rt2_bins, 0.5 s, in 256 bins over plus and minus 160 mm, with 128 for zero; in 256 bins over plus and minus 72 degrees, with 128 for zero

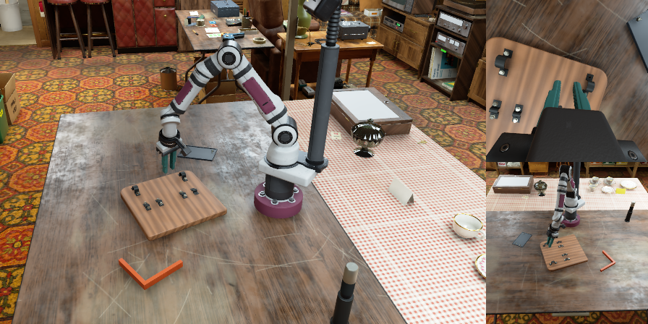R 134 -378 88, -18 -24 -95, -96 27 11, 20. Camera 1142 506 932, -74 -42 -52, -51 86 3

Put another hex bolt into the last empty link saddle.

0 63 76 128 143 132 149 190
